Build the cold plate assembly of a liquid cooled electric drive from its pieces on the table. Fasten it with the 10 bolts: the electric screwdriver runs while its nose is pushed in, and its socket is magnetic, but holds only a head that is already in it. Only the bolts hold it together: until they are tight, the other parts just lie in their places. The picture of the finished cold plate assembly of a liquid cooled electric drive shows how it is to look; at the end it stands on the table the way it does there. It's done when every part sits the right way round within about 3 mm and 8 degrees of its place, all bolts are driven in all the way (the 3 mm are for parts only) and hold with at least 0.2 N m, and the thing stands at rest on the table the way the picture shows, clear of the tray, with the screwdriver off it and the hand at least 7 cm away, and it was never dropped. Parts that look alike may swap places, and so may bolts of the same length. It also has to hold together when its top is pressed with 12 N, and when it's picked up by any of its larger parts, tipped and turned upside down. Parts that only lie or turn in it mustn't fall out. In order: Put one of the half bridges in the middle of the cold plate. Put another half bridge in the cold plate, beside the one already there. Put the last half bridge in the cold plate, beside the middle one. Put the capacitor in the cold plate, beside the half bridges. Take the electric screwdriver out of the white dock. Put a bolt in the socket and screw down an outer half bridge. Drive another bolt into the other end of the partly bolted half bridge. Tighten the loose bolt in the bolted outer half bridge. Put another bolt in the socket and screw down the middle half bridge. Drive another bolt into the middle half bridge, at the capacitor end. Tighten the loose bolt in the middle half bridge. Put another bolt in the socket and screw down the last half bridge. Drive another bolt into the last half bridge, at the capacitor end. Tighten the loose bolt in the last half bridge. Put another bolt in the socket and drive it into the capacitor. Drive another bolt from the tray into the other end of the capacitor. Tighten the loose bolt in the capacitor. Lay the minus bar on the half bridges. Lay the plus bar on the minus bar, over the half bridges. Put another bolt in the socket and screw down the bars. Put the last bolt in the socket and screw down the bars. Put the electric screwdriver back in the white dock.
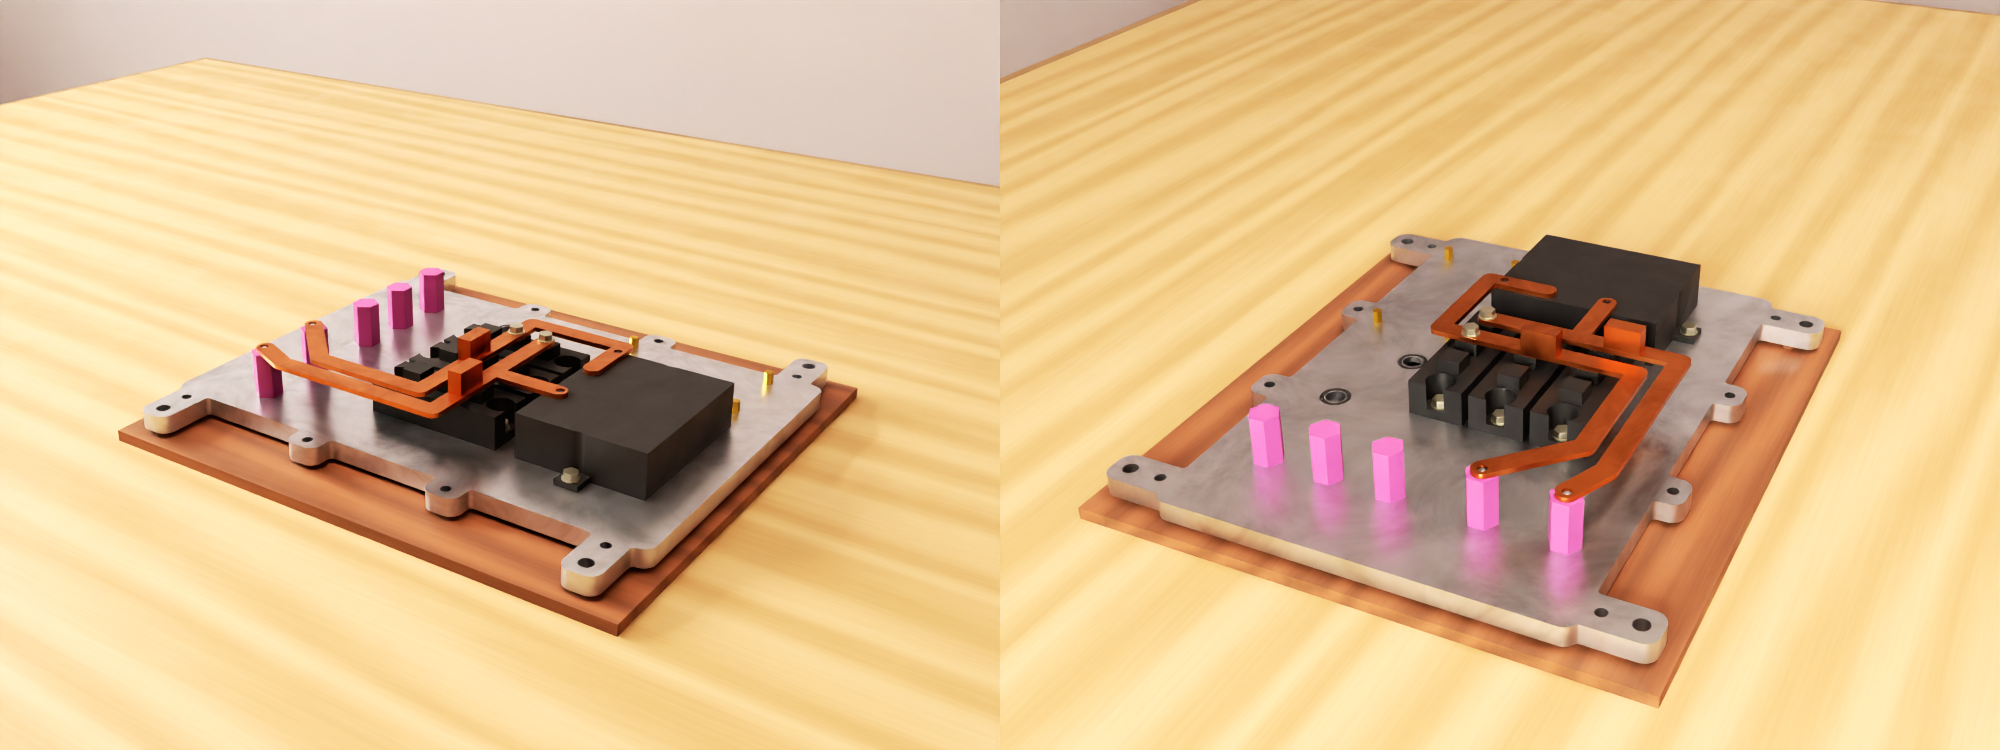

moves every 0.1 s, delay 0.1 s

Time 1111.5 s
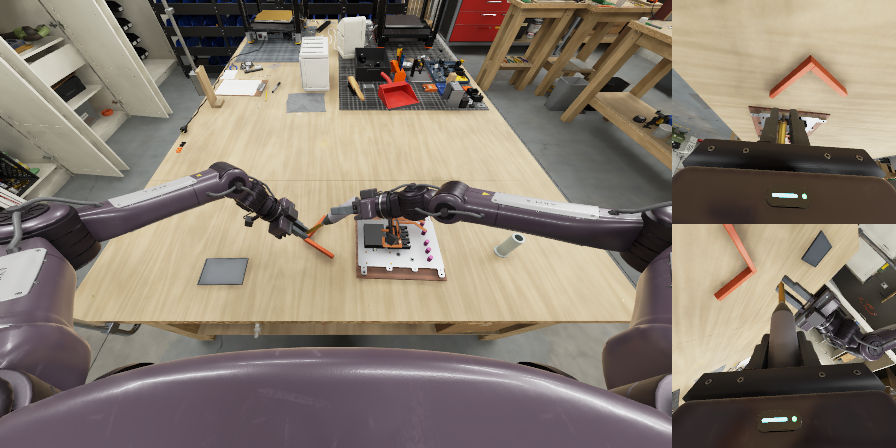C555 R501626349417548529446446436036e613563283 L477655347556583500500500600015e396570290 E500555

hold
hold
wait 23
R502497499 L498496499
R505495499500500499500e500494501 L493491498
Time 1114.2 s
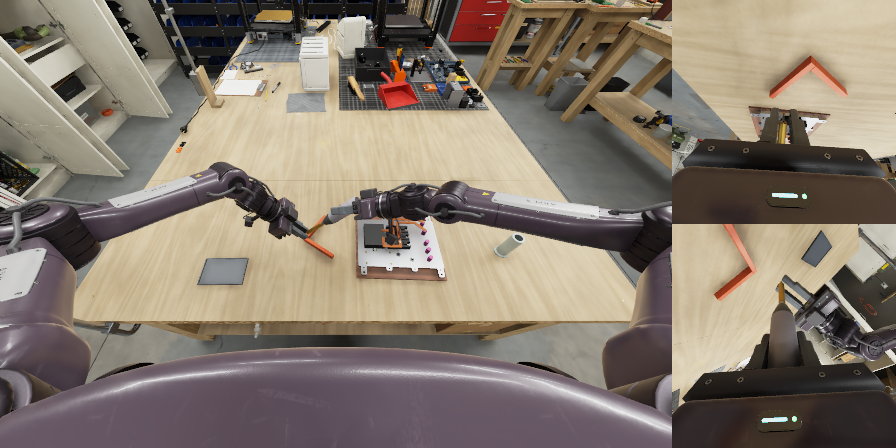C555 R501626349417548529446446436036e613562283 L477655347556583500500500600015e396570290 E500555

R509494499500501497500 L488486496
R520494499499502492500 L479483493
R533495500499503487500 L469483489
R542494502499504481500 L460486485
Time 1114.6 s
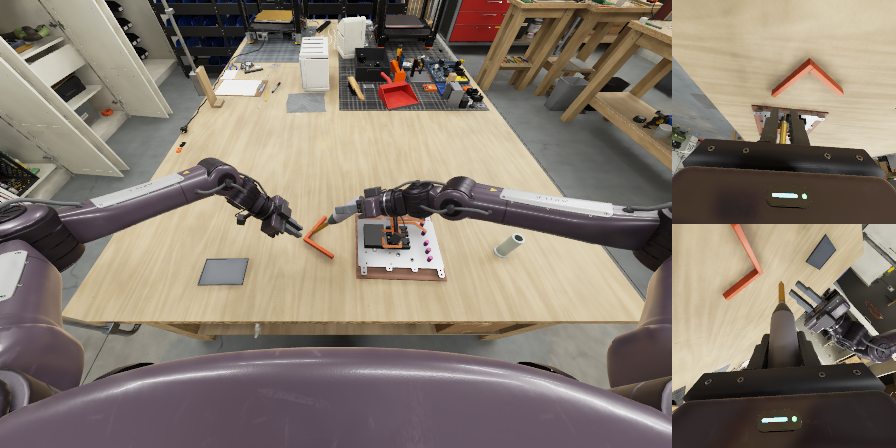C555 R508625350423556530440451437036e616557280 L469649345556583500500500600015e389566284 E500555

R548495502498505477500e505475495 L454491480
R554494503498506475500 L454493479
R557495502498506474500 L456494478
R555497501498505475500e496481503 L457494478
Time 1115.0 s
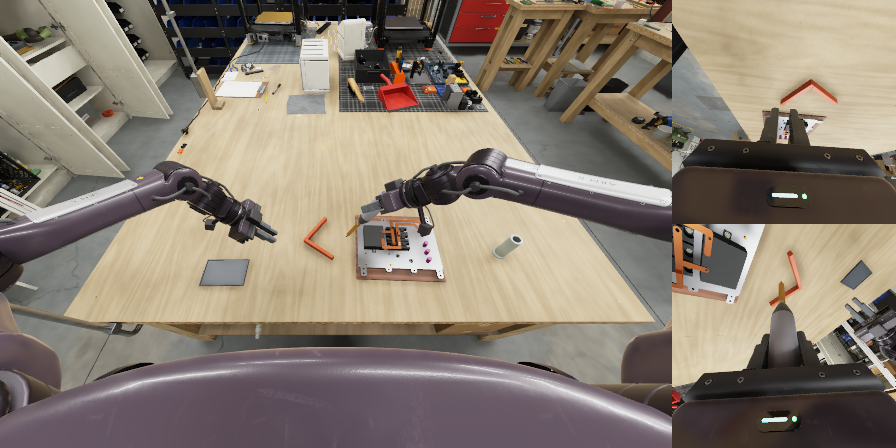C555 R530625351450580533421474444036e619549278 L449647337556583500500500600015e379562271 E500555

R547498502498505478500 L459492479
R535504502498504483500 L463493480
R523511500498502489500 L468494484
R512513499499501494500 L480496490
